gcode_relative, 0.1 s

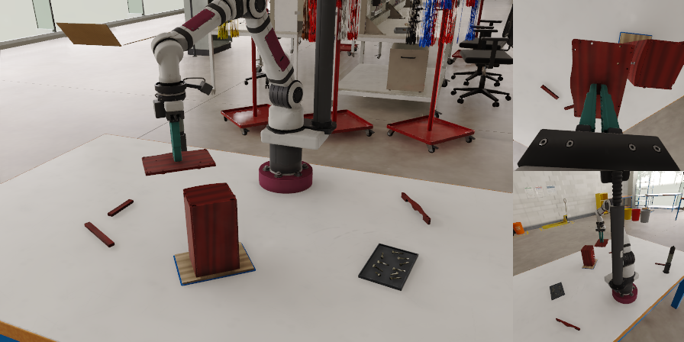R 407 -124 231, 0 0 -100, 75 66 0, 7. Camera 1274 463 649, -83 -37 -41, -40 92 -2

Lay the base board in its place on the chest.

G91 G1 X2.9 Y5.1 Z0.0 A0.0 B0.0 C0.0 S0.0
